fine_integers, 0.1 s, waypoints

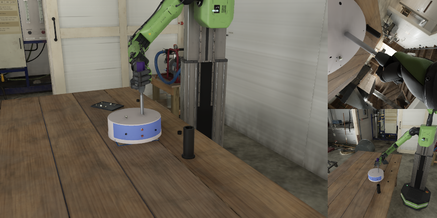R 577 -493 233, 73 -68 -11, 67 74 -10, 0, tips 35 64 103, 20 37 69, 5 36 69, -9 33 64. Base. Camera 1751 -574 508, -94 16 -31, 17 98 -1
57705,-49312,23332,5485,16274,-6334,0,3496,6368,10308,1975,3730,6901,536,3647,6880,-949,3287,6427,0,0,0

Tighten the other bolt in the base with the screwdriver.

57709,-49330,23642,5385,16330,-6387,37,3407,6668,10146,2116,4653,5703,550,4263,5698,-940,4261,5108,1,0,-2
